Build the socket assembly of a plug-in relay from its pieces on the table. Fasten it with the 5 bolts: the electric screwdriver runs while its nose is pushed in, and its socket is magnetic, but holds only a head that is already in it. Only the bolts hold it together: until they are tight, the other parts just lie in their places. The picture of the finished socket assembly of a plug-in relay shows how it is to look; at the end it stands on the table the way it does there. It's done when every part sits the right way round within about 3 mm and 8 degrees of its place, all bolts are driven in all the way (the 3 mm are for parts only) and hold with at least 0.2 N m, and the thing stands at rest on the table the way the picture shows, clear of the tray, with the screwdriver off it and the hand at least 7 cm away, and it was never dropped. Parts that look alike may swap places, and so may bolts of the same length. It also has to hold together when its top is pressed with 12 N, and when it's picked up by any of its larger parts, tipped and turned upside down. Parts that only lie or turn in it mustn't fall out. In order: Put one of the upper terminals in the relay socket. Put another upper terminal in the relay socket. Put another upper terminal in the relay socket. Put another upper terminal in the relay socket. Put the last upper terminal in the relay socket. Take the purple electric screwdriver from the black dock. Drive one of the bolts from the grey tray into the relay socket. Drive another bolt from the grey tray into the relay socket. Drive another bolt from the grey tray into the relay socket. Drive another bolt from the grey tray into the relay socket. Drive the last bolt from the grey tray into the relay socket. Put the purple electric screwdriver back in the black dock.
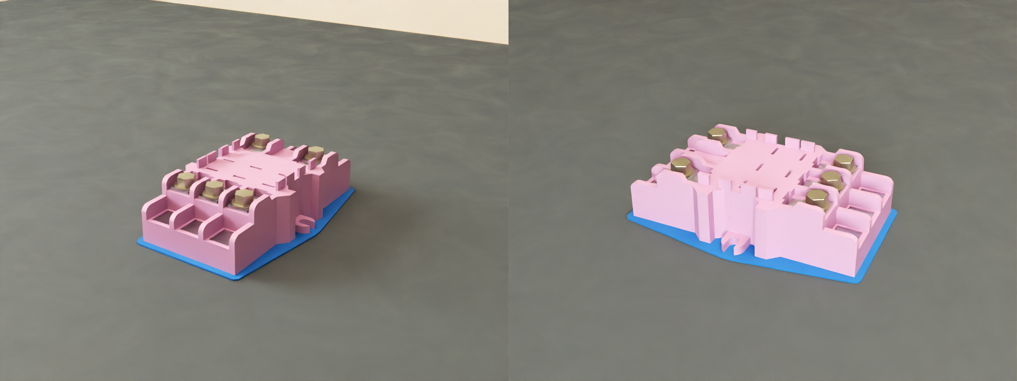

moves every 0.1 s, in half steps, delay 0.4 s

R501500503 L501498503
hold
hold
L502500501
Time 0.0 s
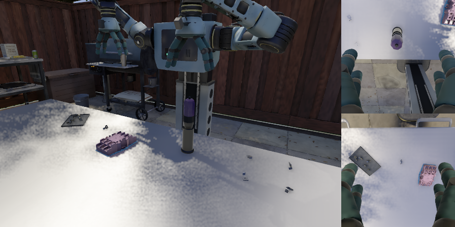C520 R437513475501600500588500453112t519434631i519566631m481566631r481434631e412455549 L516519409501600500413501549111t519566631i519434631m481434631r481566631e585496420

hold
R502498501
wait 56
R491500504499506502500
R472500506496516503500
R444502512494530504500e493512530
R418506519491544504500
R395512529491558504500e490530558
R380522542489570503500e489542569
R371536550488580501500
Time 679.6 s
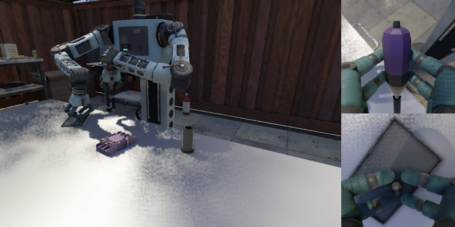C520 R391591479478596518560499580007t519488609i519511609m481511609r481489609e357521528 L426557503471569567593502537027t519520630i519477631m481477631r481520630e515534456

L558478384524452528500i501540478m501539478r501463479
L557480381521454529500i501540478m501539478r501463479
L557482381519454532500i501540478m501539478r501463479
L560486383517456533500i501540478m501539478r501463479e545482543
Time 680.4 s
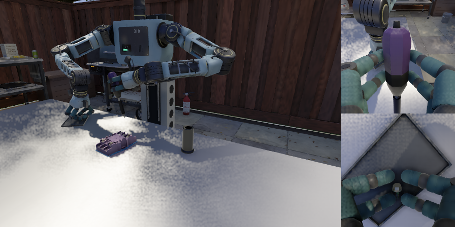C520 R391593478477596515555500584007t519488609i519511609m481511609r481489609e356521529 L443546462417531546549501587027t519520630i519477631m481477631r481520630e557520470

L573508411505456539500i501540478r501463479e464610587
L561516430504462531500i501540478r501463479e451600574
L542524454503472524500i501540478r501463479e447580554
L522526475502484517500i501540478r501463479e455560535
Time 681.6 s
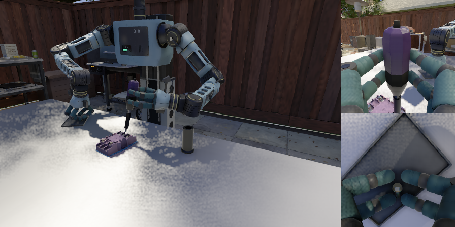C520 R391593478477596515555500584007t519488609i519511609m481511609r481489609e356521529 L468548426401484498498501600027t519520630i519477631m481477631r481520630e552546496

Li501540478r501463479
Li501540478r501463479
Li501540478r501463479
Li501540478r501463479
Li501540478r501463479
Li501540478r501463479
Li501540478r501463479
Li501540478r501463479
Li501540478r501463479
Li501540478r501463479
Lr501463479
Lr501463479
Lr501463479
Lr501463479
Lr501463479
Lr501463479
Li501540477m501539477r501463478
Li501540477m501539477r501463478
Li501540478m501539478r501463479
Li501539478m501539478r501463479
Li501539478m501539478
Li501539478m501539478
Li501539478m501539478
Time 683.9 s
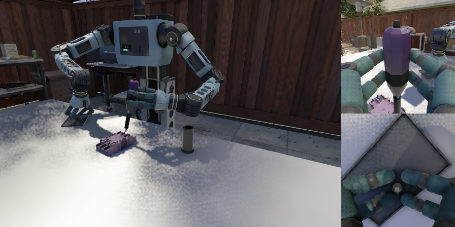C520 R391593478477596515555500584007t519488609i519511609m481511609r481489609e356521529 L468548426401484497497501600027t519520630i519477631m481477631r481520630e552546496

Li501539478m501539478
Li501539478m501539478
Li501539478m501539478
Li501539478m501539478
Li501539478m501539478
Li501539478m501539478
R496502503 Li501539478m501539478
R494504504 Li501539478m501539478
Li501539478m501539478
Li501539478m501539478
R498500504 Li501539478m501539478
Li501539478m501539478
Li501539478m501539478
Li501539478m501539478
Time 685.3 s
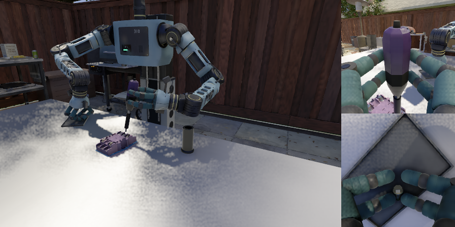C520 R390594478477596515555500584007t519488609i519511609m481511609r481489609e356521529 L468548426401484497497501600027t519520630i519477631m481477631r481520630e552546496

Li501539478m501539478
Li501539478m501539478
Li501539478m501539478
Li501539478m501539478
Rt500503499i500498500m500498500r500502500 Li501539478m501539478
Rt500505500i500495500m500495500r500505500 Li501539478m501539478
R499500502t500505500 Li501539478m501539478
Rt500505500i500495500m500495500r500505500 Li501539478m501539478
Rt500500499i500500499m500499499r500501499 Li501539478m501539478
Rt500501498i500498497m500497497r500503497 Li501539478m501539478
Ri500497497 Li501539478m501539478
Li501539478m501539478
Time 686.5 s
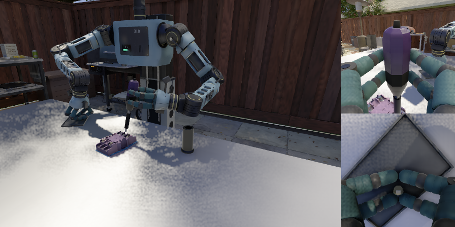C520 R390594479477596515555500584000t519493609i519508609m481508609r481492609e356521529 L468548426401484497497501600027t519520630i519477631m481477631r481520630e552546496

Ri500498499 Li501539478m501539478
Li501539478m501539478
Li501539478m501539478
Li501539478m501539478r501463478
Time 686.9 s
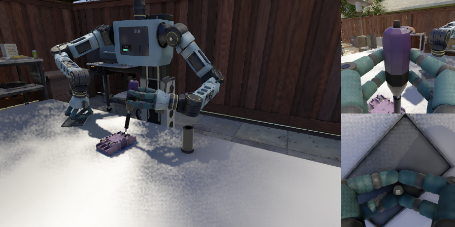C520 R390594478477596515555500584000t519494608i519507608m481507608r481493608e356521529 L468548426401484497497501600027t519520630i519477631m481477631r481520630e552546496

Re504522509 Li501539478m501539478r501463478
Li501539478m501539478
Li501539478m501539478
Li501539478m501539478
R498502504500498500500 Li501539478m501539478
Li501539478m501539478
Li501539478m501539478
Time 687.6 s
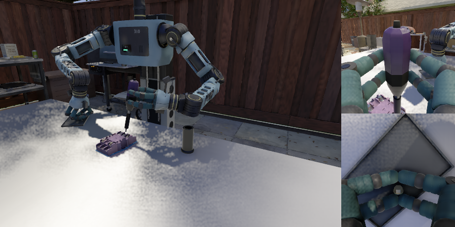C520 R390594478477596515555500584000t519494608i519507608m481507607r481493607e356523530 L468548426401484497497501600027t519520630i519477631m481477631r481520630e552546496

Li501539478m501539478
Li501539478m501539478
Li501539478m501539478
Li501539478m501539478
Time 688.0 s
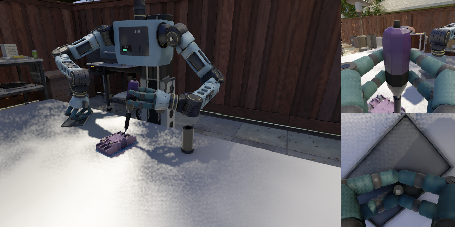C520 R390594478477596515554500584000t519494608i519507608m481507607r481493607e356523530 L468548426401484497497501600027t519520630i519477631m481477631r481520630e552546496

Li501539478m501539478
Li501539478m501539478
Li501539478m501539478
Li501539478m501539478
Li501539478m501539478
Li501539478m501539478
Li501539478m501539478
Li501539478m501539478
Li501539478m501539478
Li501539478m501539478
Li501539478m501539478
Li501539478m501539478r501463478
Li501539478m501539478r501463478
Li501539478m501539478r501463478
Li501539478m501539478r501463478
Li501539478m501539478r501463478
Li501539478m501539478r501463478
Li501539478m501539478r501463478
Li501539478m501539478r501463478
Li501539478m501539478r501463478
Li501539478m501539478r501463478
Li501539478m501539478r501463478
Li501539478m501539478r501463478
Li501539478m501539478r501463478
Li501539478m501539478r501463478
Li501539478m501539478r501463478
Li501539478m501539478r501463478
Li501539478m501539478r501463478
Li501539478m501539478r501463478
Li501539478m501539478r501463478
Li501539478m501539478r501463478
Li501539478m501539478r501463478
Li501539478m501539478r501463478
Li501539478m501539478r501463478
Li501539478m501539478r501463478
Li501539478m501539478r501463478
Li501539478m501539478r501463478
Li501539478m501539478r501463478
Li501539478m501539478r501463478
Li501539478
Li501539478
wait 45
L498498504
L496502503e488506501
L496506503
L497510501e479516502
L497510501
L497508501
L496504503
L498502504
